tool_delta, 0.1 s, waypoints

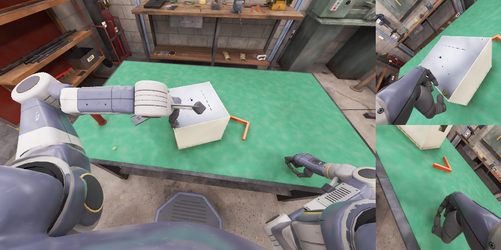R 487 605 174, 0 100 0, -39 0 92, 4, tips 17 32 107, 18 59 108, 7 44 69, -10 41 61, -21 40 55. L -47 392 304, 0 100 0, -13 0 -99, 13, tips 18 -27 106, 17 -67 108, 6 -43 74, -10 -40 66, -21 -39 59. Base. Camera 1381, 0 82 58, 100 0 0

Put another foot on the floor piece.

R500500501499501500498t500500499i500497499m500500500r500500499l500500501 L500501500500500500499t499500500i500499500m500500500r500500500l500500500
